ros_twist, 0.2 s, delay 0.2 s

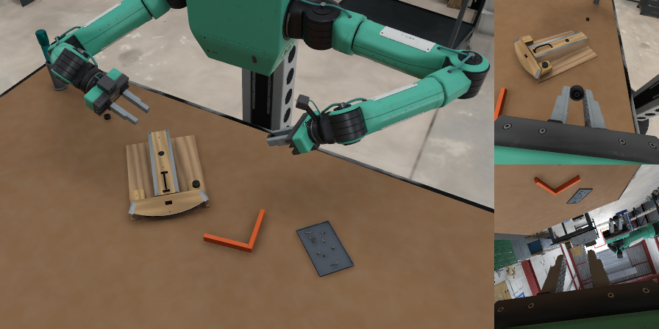R 580 -19 288, 1 93 -36, -98 8 18, 32. L 439 287 224, 0 -83 -56, -100 1 0, 21. Base. Camera 1225 630 1034, -60 -33 -73, -47 88 0

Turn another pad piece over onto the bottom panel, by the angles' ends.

right_twist: {linear: {x: -0.003, y: -0.030, z: 0.075}, angular: {x: 0.52, y: -0.28, z: 0.04}}
right_gripper: {position: 0.032}
left_twist: {linear: {x: 0.125, y: -0.172, z: 0.101}, angular: {x: -0.55, y: 0.01, z: 0.00}}
left_gripper: {position: 0.016}
cmd_vel: {linear: {x: 0.000, y: 0.000}, angular: {z: 0.00}}
